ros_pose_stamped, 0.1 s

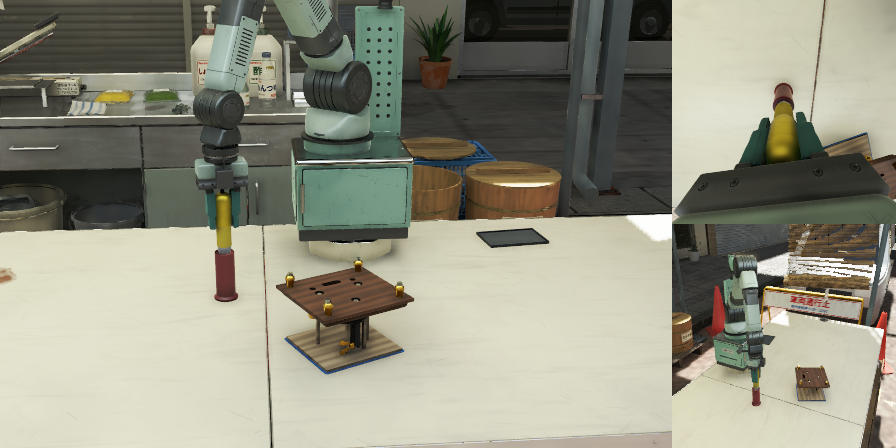R 267 -279 164, 1 0 -100, -19 98 0, 34. Camera 1838 -210 707, -94 9 -33, 9 100 1
pose: {position: {x: 0.2666, y: -0.2786, z: 0.1642}, orientation: {x: -0.094, y: 0.996, z: 0.000, w: 0.006}}
gripper: {position: 0.0343}

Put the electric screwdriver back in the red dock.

pose: {position: {x: 0.2657, y: -0.2795, z: 0.1612}, orientation: {x: -0.093, y: 0.996, z: 0.000, w: 0.006}}
gripper: {position: 0.0001}
